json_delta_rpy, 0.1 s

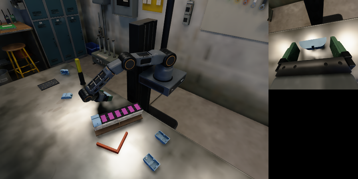R -181 -398 798, -2 83 -56, 100 2 -1, 94. Base. Camera 484 -862 1476, -50 60 -62, 76 65 2

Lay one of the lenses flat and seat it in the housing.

{"arm": {"position": {"x": -0.6, "y": 0.7, "z": -1.1}}}
